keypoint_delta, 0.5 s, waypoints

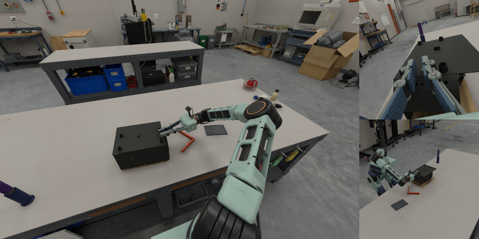R -87 515 502, -90 8 -43, -43 0 90, 15. Base. Camera 691, 0 65 76, 100 0 0

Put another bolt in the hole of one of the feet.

R500513499500500500500500500 B500500500
